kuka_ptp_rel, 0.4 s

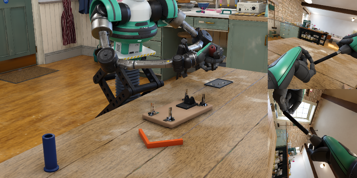R joints 53 26 -52 80 -17 24 17, 646 48 222, 83 53 -18, -33 71 62, 0, tips 35 64 103, 20 37 69, 6 36 69, -9 31 66, -21 29 65. L joints 42 45 -70 124 -29 -84 142, 525 109 129, 78 -35 -52, -55 -78 -29, 0, tips 18 -40 106, 19 -53 108, 7 -44 64, -11 -42 58, -22 -41 53. Torso joints 226. Base. Camera 1634 -1264 594, -75 59 -31, 62 78 -1

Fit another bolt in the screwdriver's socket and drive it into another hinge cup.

L: PTP_REL {A1 0.62, A2 5.37, A3 2.20, A4 2.60, A5 7.67, A6 9.13, A7 -1.12}
